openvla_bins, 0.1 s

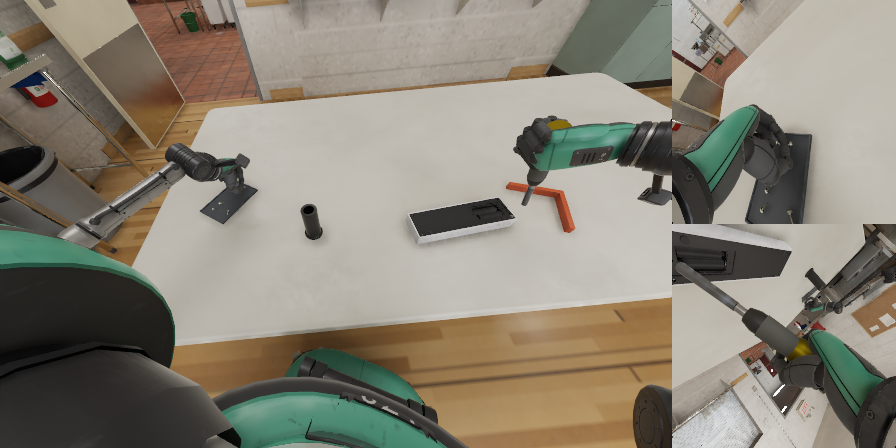R 357 -176 425, -14 -74 66, -86 42 30, 0, tips 36 65 102, 20 35 71, 5 34 70, -9 31 66, -22 30 63. L -290 -111 688, 6 55 83, 8 83 -55, 0, tips 18 -38 106, 19 -51 108, 6 -43 70, -10 -41 62, -21 -39 56. Base. Head 20 46. Camera 498, -5 -58 -81

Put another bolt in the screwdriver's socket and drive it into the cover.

128 128 128 128 128 128 0 128 128 128 128 128 128 128 128 128 128 128 128 128 128 128 128 128 128 128 128 128 0 128 128 128 128 128 128 128 128 128 128 128 128 128 128 128 128 128 128 128 128
